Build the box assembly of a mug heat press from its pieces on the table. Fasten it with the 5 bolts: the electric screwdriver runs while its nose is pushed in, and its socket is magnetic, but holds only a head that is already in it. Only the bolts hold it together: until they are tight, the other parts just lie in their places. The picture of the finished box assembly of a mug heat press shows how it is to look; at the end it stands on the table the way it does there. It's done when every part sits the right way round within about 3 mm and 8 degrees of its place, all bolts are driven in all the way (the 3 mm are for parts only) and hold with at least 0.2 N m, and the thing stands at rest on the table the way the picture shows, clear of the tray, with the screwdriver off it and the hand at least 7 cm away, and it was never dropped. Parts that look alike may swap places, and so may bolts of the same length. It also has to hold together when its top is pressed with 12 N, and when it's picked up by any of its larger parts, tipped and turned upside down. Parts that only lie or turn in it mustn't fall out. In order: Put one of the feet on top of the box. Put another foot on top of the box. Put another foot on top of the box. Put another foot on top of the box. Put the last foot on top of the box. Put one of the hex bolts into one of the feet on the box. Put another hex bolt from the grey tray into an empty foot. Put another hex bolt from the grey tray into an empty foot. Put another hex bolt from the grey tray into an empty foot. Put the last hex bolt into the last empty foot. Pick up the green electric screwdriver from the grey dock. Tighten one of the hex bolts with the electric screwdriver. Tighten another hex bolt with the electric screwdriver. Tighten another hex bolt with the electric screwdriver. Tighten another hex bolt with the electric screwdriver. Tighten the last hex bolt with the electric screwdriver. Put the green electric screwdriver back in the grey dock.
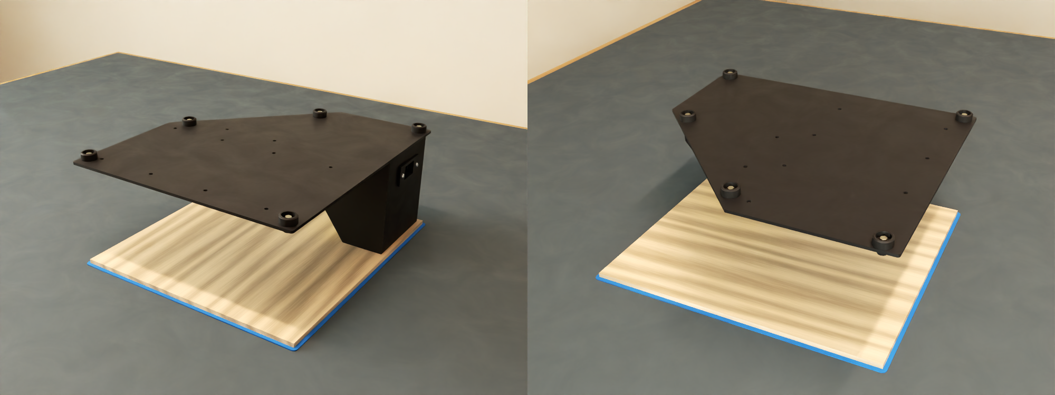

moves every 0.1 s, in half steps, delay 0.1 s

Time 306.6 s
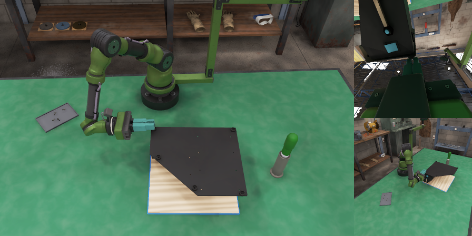C547 R478712437599489497503500600006e440648465

R500502497
R501502496
R502500497
R503500500
R503500502
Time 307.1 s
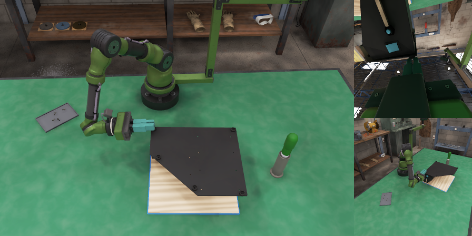C547 R478712436599490497503500600006e440648465

R504500505
R501502506
R497502505
R494502501
R494500498
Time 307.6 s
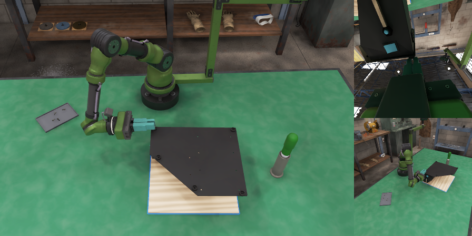C547 R478712437599489497503500600006e440647465

R497500498
R501500496
R502502497
R506502499
hold
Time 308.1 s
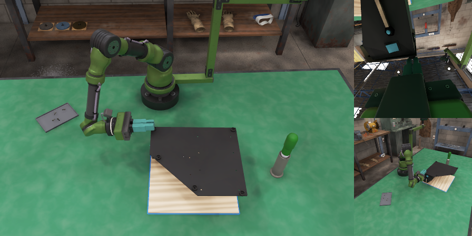C547 R478713437599490497503500600006e440648465

R500500503
R498502503
hold
R500502500
hold
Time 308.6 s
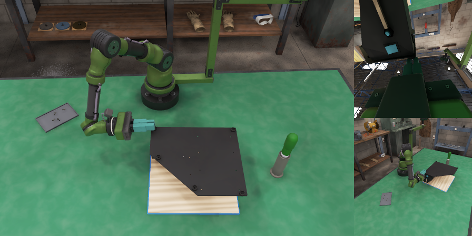C547 R478713437599490497503500600006e440648465

hold
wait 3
Re457506536
hold
R497500498
hold
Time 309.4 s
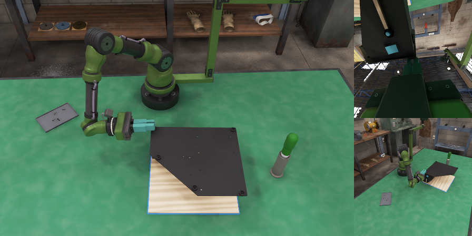C547 R478713437599490498502500600006e435649469

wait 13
R500500500500500500514
R500500500500500500505
hold
hold
hold
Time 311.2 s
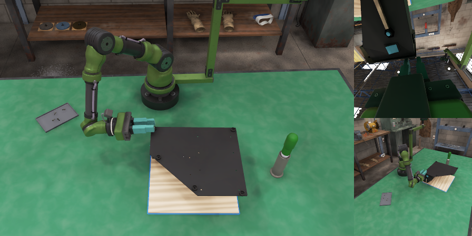C547 R478713437599490497503500600020e435649469

hold
hold
hold
hold
hold
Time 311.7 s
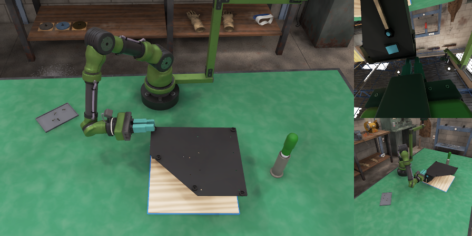C547 R478713437599490497503500600011e435649469

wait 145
R500498500500500500512
R500492500
R496486502500500503500
R482484504500500507500
R465486504501500513500
